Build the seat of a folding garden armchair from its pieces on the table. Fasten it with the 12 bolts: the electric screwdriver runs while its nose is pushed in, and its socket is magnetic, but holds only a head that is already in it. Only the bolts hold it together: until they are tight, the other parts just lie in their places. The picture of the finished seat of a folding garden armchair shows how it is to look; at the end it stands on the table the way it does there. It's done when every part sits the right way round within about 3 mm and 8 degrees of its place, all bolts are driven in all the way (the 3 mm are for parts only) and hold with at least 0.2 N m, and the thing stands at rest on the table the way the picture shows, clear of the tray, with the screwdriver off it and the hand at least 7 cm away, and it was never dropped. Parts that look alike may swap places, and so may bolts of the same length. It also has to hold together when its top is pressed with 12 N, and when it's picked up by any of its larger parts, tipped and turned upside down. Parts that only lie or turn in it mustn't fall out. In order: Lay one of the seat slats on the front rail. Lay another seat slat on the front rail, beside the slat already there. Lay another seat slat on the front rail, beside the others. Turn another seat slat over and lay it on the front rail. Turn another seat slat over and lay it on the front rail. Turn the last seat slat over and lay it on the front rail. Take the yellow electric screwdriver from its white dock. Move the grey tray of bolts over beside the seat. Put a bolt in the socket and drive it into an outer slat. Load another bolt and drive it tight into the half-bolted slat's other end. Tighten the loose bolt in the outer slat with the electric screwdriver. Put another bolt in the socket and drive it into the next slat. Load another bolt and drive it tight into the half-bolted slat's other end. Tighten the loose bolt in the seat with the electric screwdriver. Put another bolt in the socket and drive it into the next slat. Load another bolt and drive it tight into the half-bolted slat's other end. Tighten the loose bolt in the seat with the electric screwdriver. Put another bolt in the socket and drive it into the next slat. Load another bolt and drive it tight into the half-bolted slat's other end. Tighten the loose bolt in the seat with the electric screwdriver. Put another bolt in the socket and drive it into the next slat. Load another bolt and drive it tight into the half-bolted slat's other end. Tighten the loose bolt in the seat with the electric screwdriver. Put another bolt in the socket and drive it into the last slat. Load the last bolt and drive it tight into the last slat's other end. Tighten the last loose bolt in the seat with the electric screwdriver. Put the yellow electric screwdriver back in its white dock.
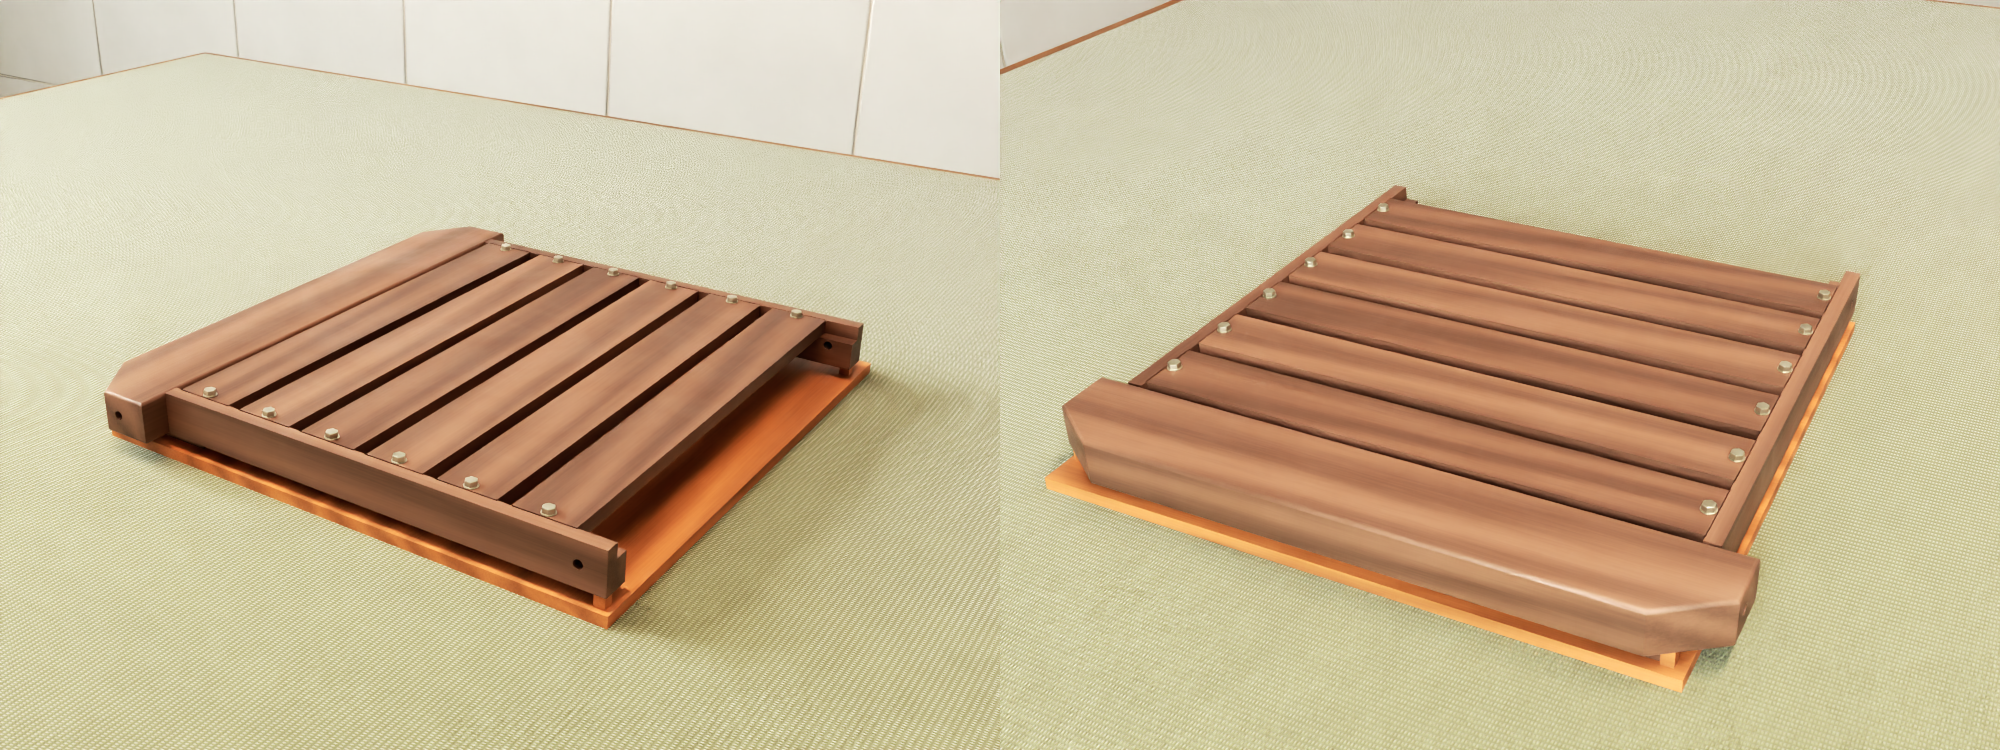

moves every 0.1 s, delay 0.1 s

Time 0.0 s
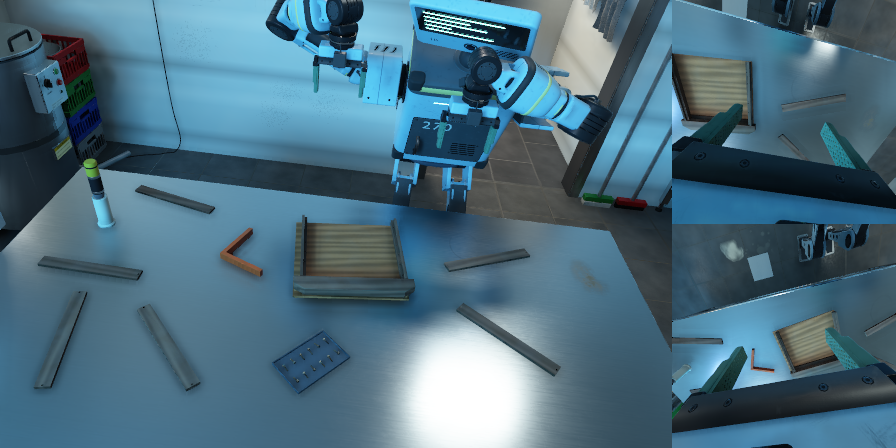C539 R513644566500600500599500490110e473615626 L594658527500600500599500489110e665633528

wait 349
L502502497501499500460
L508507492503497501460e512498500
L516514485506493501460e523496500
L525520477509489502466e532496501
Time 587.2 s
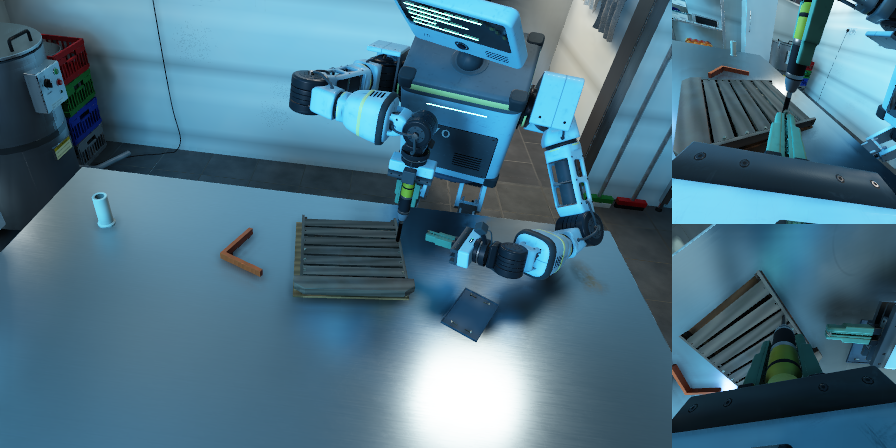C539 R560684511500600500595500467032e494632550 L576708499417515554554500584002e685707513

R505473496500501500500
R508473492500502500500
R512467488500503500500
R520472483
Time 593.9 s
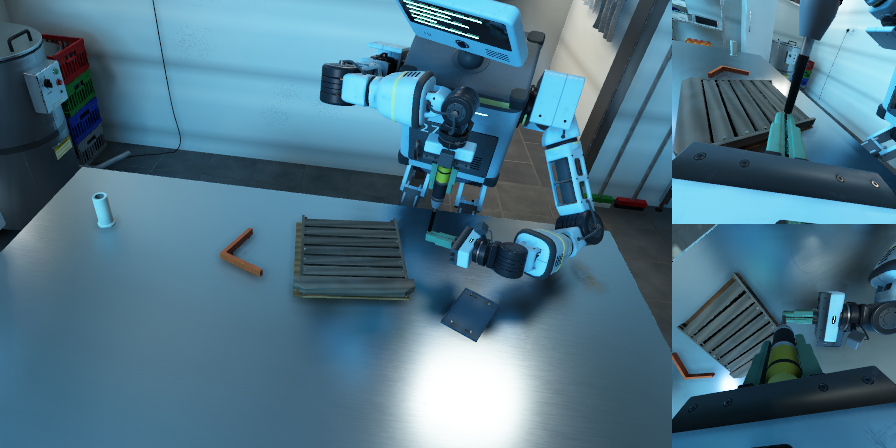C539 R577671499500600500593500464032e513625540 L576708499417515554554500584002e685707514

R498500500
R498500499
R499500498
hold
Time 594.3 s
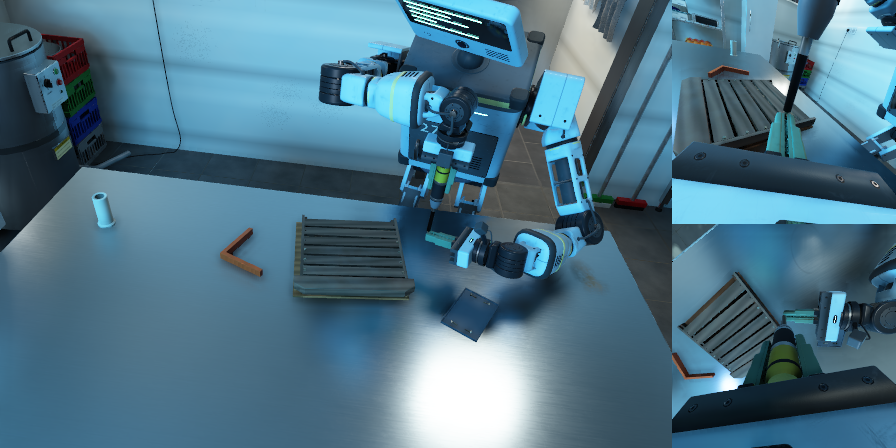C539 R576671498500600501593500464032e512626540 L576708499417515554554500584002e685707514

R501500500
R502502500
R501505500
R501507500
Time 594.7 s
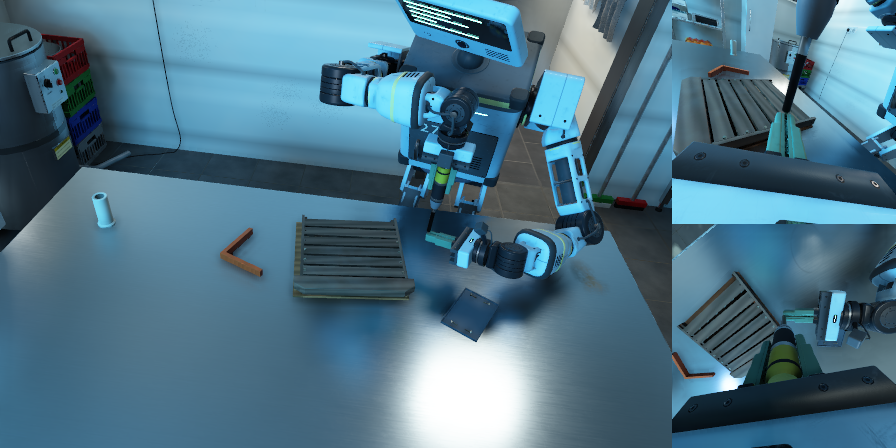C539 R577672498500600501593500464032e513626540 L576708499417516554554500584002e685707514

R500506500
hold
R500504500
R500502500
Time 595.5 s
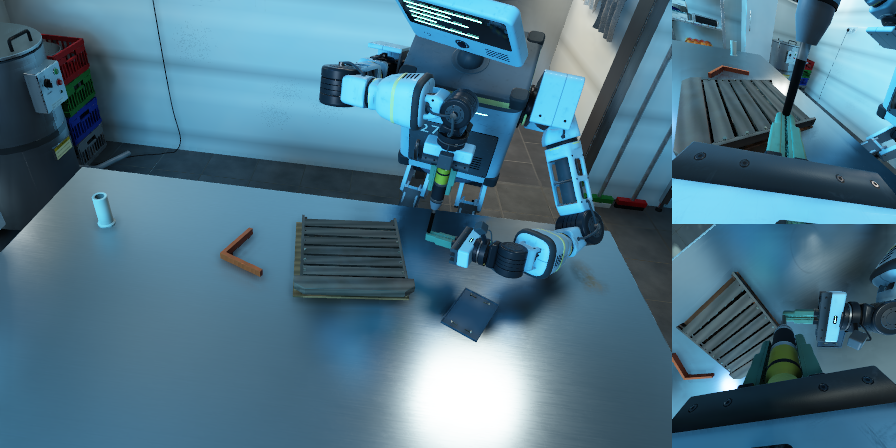C539 R577672498500600501593500464032e513626540 L576708499417515554554500584001e685707514

hold
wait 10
L500500500500500500510
hold
hold
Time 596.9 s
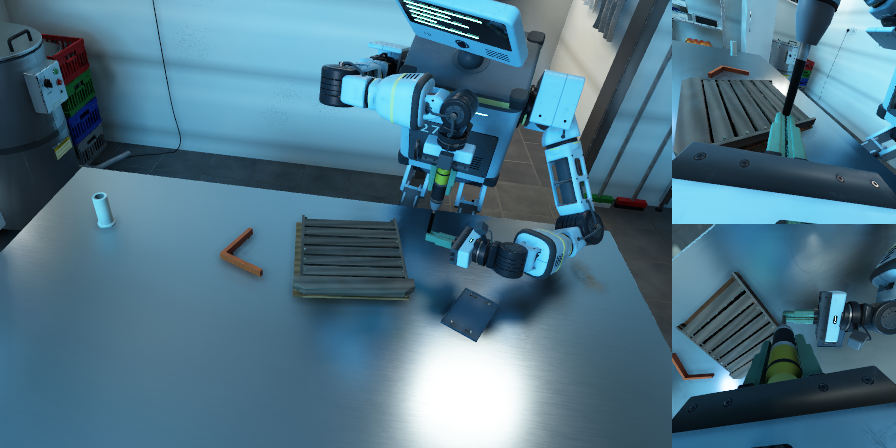C539 R577672498500600501593500464032e513626540 L576708499417515554554500584011e685707514

hold
hold
hold
R500496499
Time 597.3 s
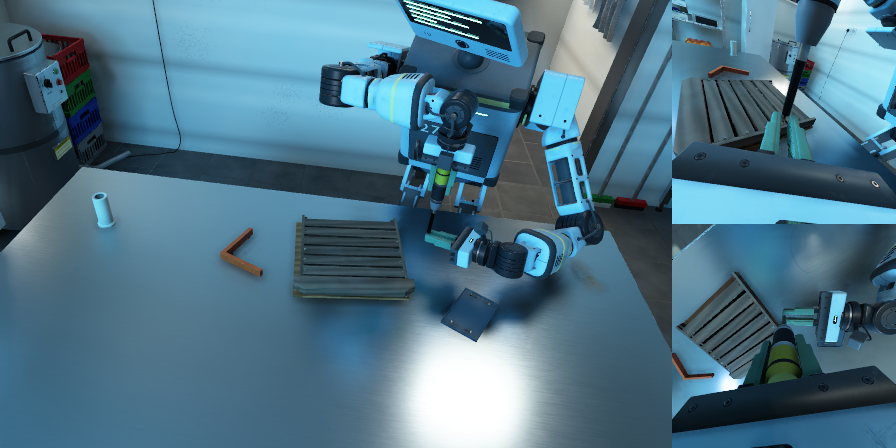C539 R577672498500600501593500464032e513626540 L576708499417515554554500584011e685707514

R500489499
R496485501
R485487502e489492508
R471493503 L502500499
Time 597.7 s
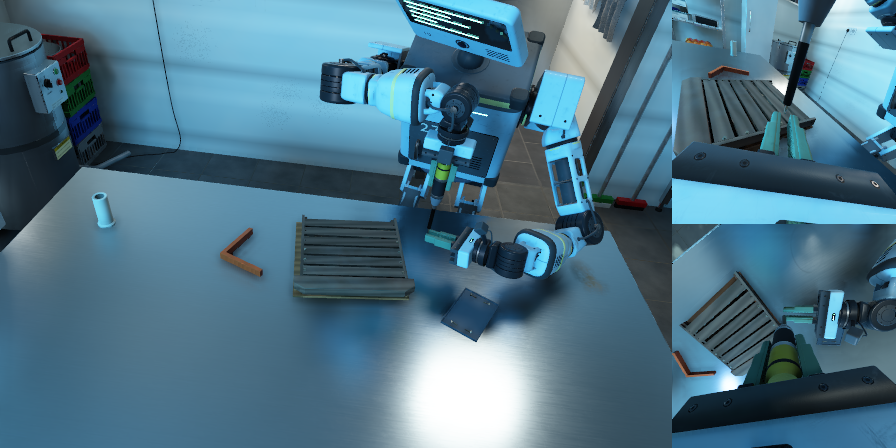C539 R574667499500600500593500464032e511624541 L576708499417515554554500584011e685707514

R459500504 L507498496
R452504505 L512497491497501501500
R449508506e463507523 L514501487488504503500
R448508506 L512504484479508505500
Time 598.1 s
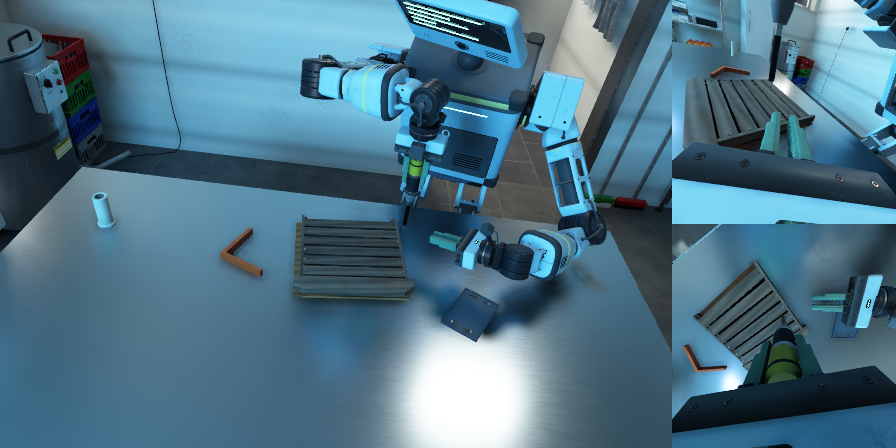C539 R555669501500600500593500464032e496626550 L580707496418517554556508582011e686706512

R448508506 L509506482470512507500
R448508505 L505507481464514508500
R448509506e471509528 L504509480461517509500
R448509506 L504510480462519509500
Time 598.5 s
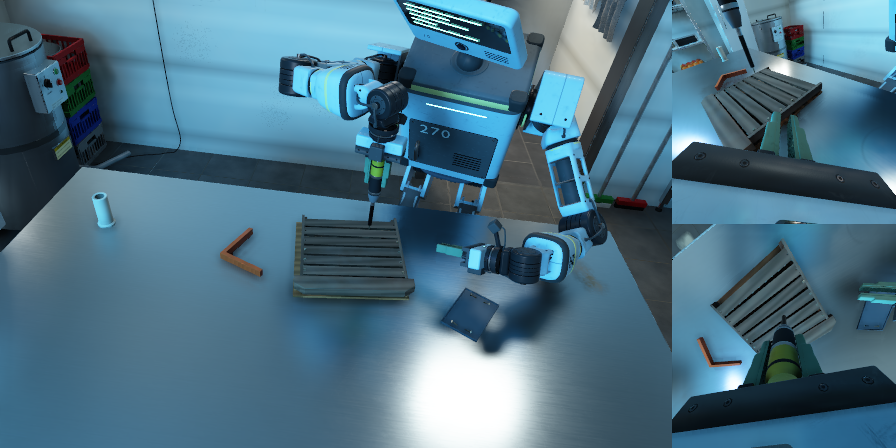C539 R530673504501600500593500464032e483631561 L584711486428539557568556548011e681701506

R448509506 L504509479462520509500
R448510506 L504511480463522508500
R449507506e482506527 L505509478464524507500
R452507506 L506509478465525507500
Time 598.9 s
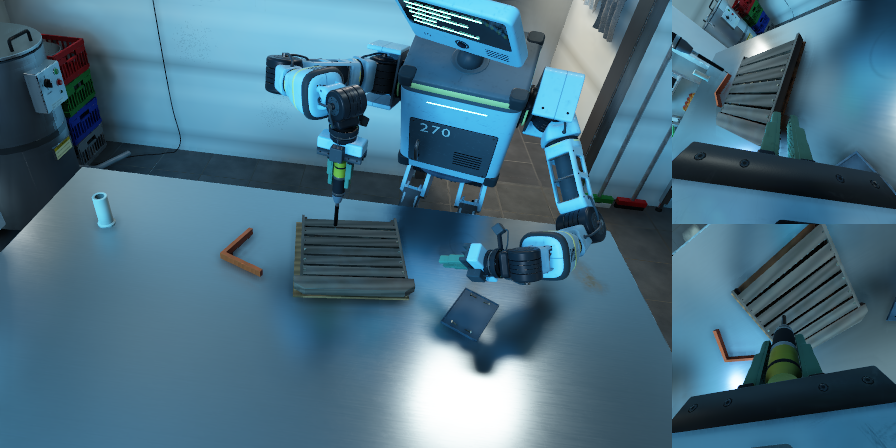C539 R510677506501600501593500464032e474635573 L585715478438558553567574497011e675695500

R460507505 L506509478466527506500
R469508503 L506508477467529504500e489479486
R481511501 L507509477469531503500
R491511501 L507509477470532502500
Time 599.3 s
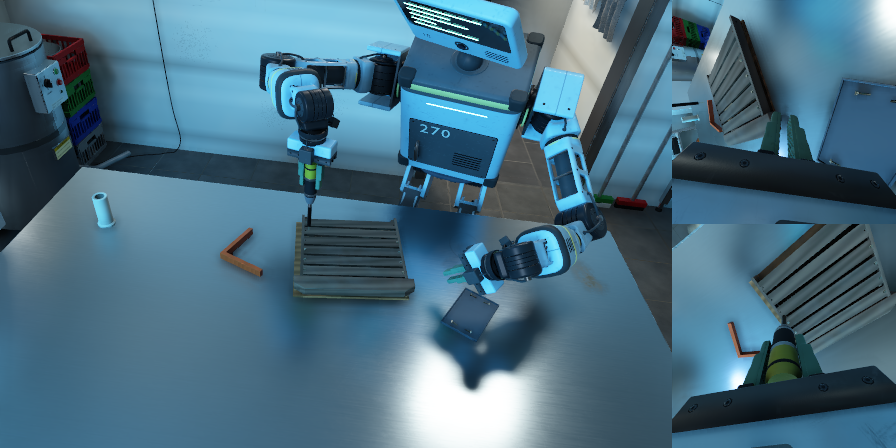C539 R496681508501600500593500464032e470638580 L588719469454577544546563438011e670688495

R497507501 L507509476472533500500
L508507475473534499500
L509507475475536497500
L509508475476537495500
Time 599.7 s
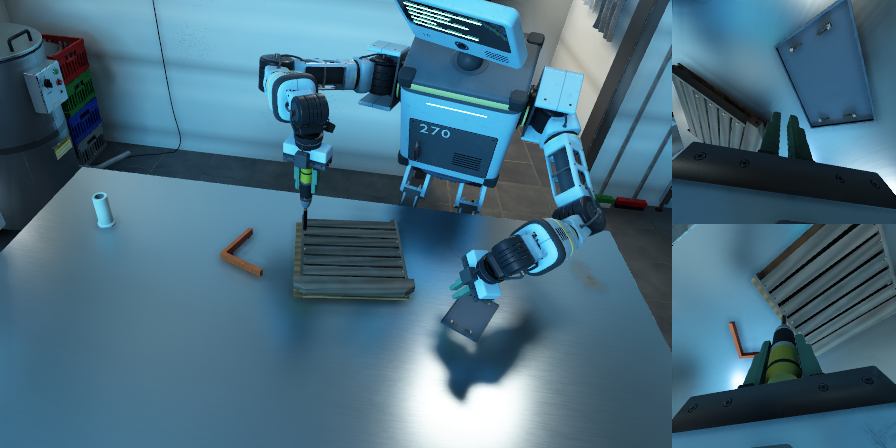C539 R495683508500600501593500464032e470639580 L591722458473592528505531405011e665681491

L509507475478538493500
L510506475480537492500
L509507477483533491500
L507508481486527492500
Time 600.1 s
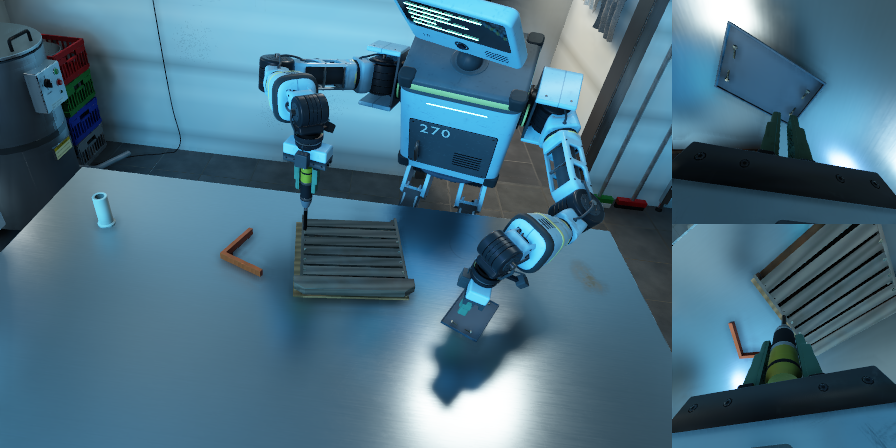C539 R495683508500600501593500464032e470639580 L595725448494599508456505410011e660675489

L504511488491517495500
L502511494495509498500e499498500
hold
hold
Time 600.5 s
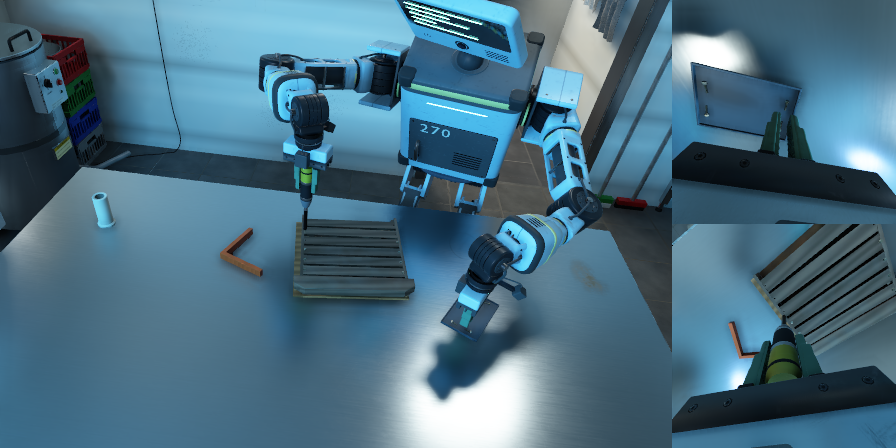C539 R496683508500600500593500464032e470638580 L596729444499600500441500419011e659674489

hold
L500500500
hold
hold
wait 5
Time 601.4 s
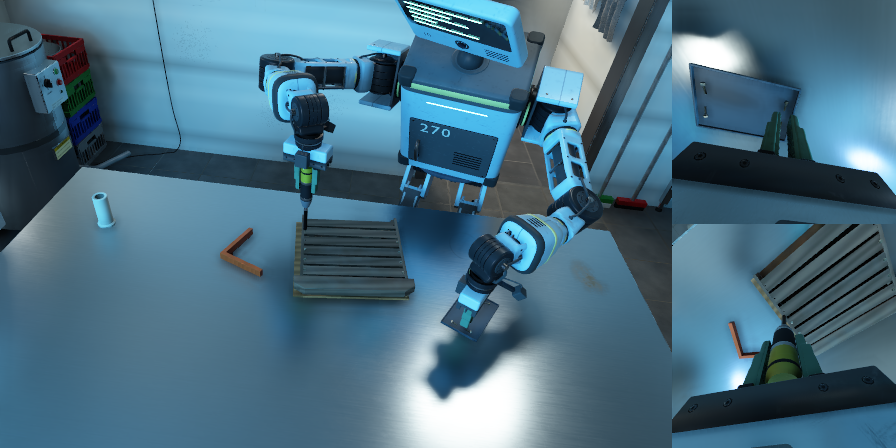C539 R496683508500600500593500464032e470638580 L596729444499600500441499419011e659674489

hold
hold
hold
hold
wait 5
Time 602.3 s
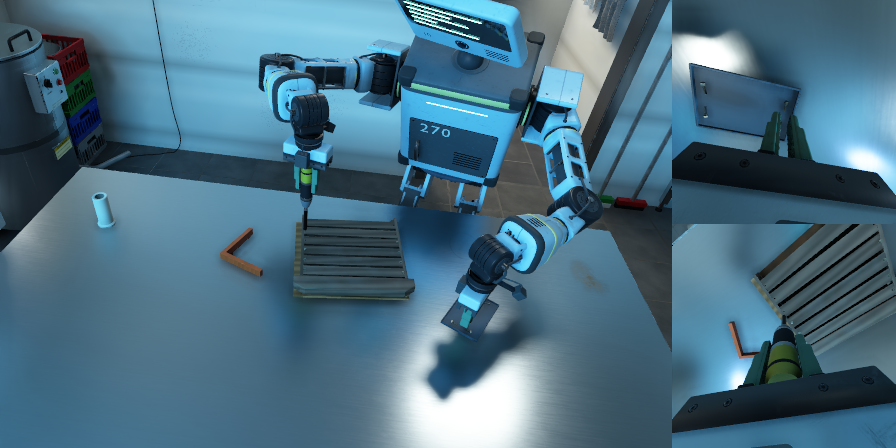C539 R496683508500600500593500464032e470638580 L596729444499600500441499419011e659674489

hold
hold
hold
hold
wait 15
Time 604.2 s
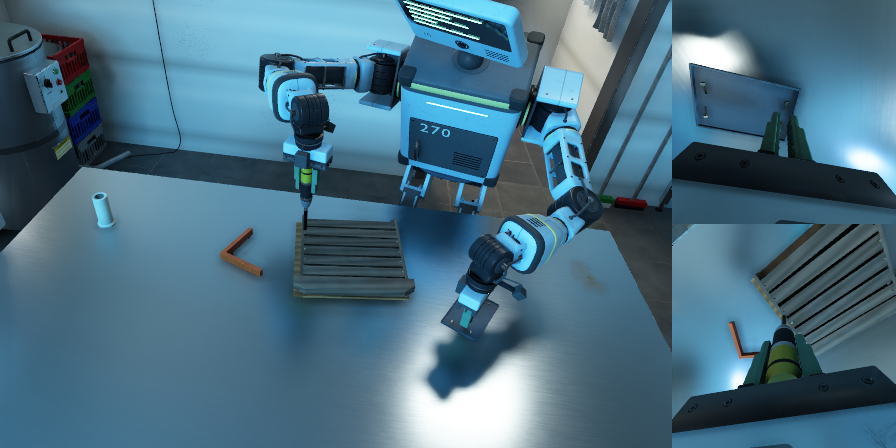C539 R495683508500600500593500464032e470638580 L596729444499600500441499419011e659674489

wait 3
R501502501 L501502500500500500497
R502509502 L502507499500500500505
R501515503 L503511499
R501515502 L502511499
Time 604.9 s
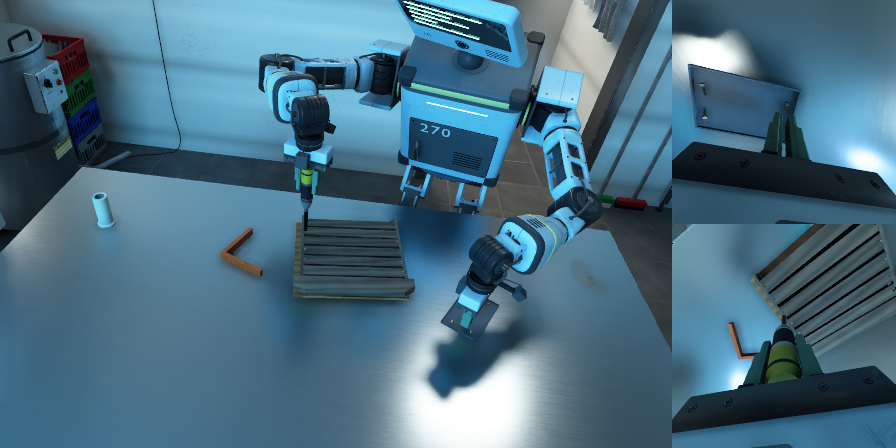C539 R496686509500600500593500464032e470640581 L597731444499600500441500419006e659675489

R501511501 L501510499
R500507500 L500508500
R500504500 L500506501
hold
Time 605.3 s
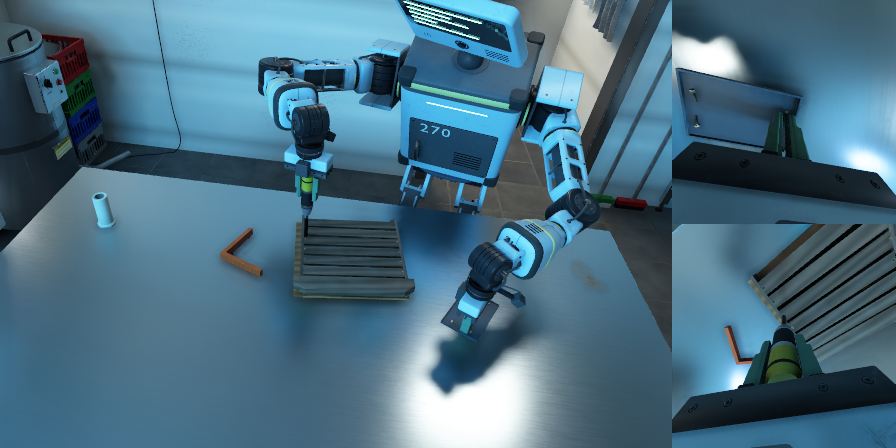C539 R496691509500600500593500464032e469642581 L597734443499600500441499419006e659676490

R500500500
L501505501501500499497
hold
L501505502
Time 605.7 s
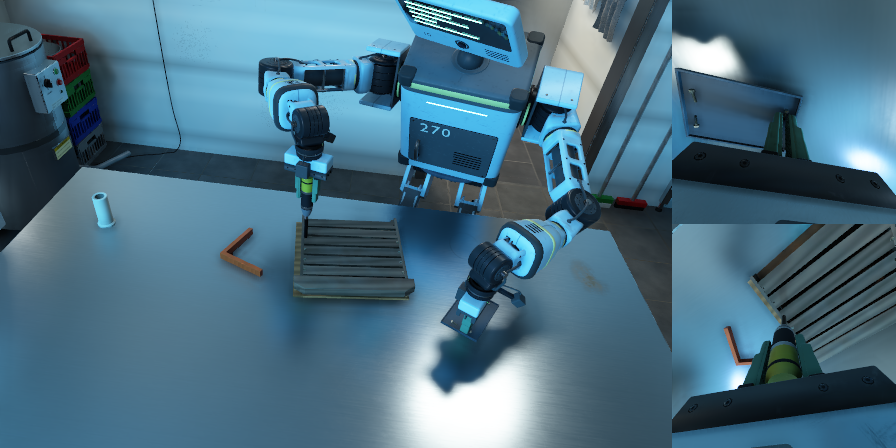C539 R496691509500600500593500464032e469642581 L597734443499600499441499419000e659676490

hold
hold
hold
hold
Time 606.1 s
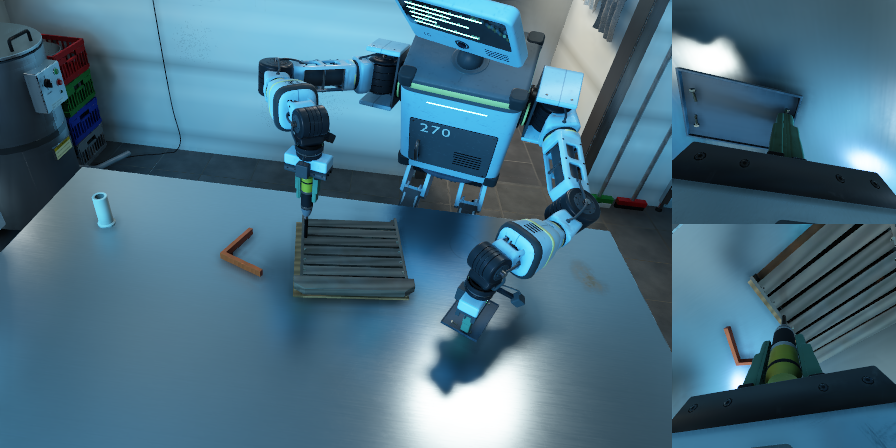C539 R496691509500600500593500464032e469642581 L597734443500600499441500419000e658676490

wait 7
R500501501
R500502501
R500503501
R500502500
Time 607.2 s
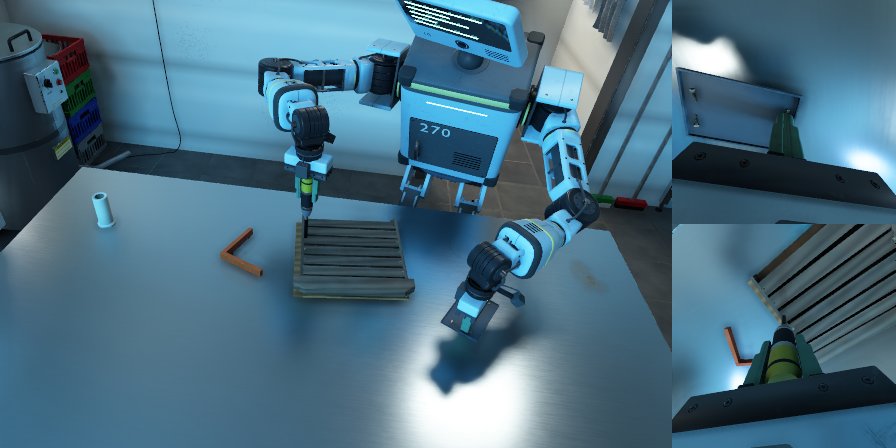C539 R496692510500600500593500464032e469642582 L597734443500600499441500419000e658676490

R500501498
R500501496
R500501496
R500500497
